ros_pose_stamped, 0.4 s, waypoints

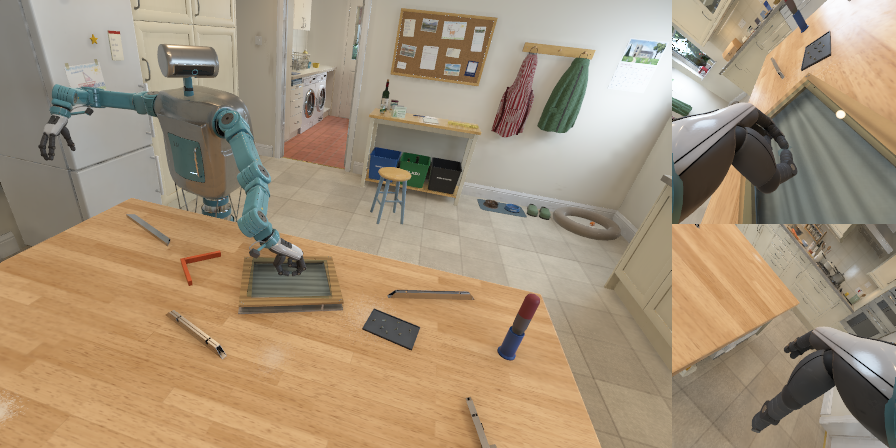R 499 -271 982, 0 -1 -100, 91 42 0, 96, tips 15 -12 123, 21 106 124, 4 106 125. L 385 757 803, -4 5 -100, 67 -74 -6, 0, tips 17 -36 106, 19 -54 109, 6 -45 62. Base. Camera 1119 1269 1501, -78 -40 -48, -50 86 10
right_pose: {position: {x: 0.4986, y: -0.2708, z: 0.9825}, orientation: {x: 0.538, y: 0.843, z: -0.002, w: 0.003}}
right_gripper: {position: 0.0960}
right_thumb: {thumb_x: 0.0151, thumb_y: -0.0119, thumb_z: 0.1231}
right_index: {index_x: 0.0212, index_y: 0.1056, index_z: 0.1243}
right_middle: {middle_x: 0.0041, middle_y: 0.1062, middle_z: 0.1253}
left_pose: {position: {x: 0.3854, y: 0.7574, z: 0.8035}, orientation: {x: -0.933, y: -0.357, z: 0.011, w: 0.029}}
left_gripper: {position: 0.0000}
left_thumb: {thumb_x: 0.0171, thumb_y: -0.0356, thumb_z: 0.1065}
left_index: {index_x: 0.0192, index_y: -0.0536, index_z: 0.1088}
left_middle: {middle_x: 0.0063, middle_y: -0.0453, middle_z: 0.0624}
base: {forward: 0.0000, left: 0.0000, turn_left: 0.000}

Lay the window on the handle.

right_pose: {position: {x: 0.4982, y: -0.2717, z: 0.9826}, orientation: {x: 0.538, y: 0.843, z: -0.001, w: 0.003}}
right_thumb: {thumb_x: 0.0150, thumb_y: -0.0119, thumb_z: 0.1231}
left_pose: {position: {x: 0.3871, y: 0.7600, z: 0.8044}, orientation: {x: -0.936, y: -0.351, z: 0.012, w: 0.029}}
left_gripper: {position: 0.0003}
left_thumb: {thumb_x: 0.0192, thumb_y: -0.0497, thumb_z: 0.0979}
left_index: {index_x: 0.0218, index_y: -0.0402, index_z: 0.0982}
left_middle: {middle_x: 0.0063, middle_y: -0.0446, middle_z: 0.0631}
base: {forward: 0.0000, left: 0.0002, turn_left: 0.000}
